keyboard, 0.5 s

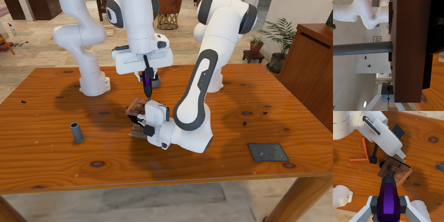R -70 355 642, 6 100 4, -96 6 -26, 32. L -96 517 588, -88 0 47, 0 100 0, 2. Camera 669, 1 63 78, 100 -1 0

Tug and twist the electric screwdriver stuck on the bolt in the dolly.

R> a6 s1 x11 L> d1 s1 x2
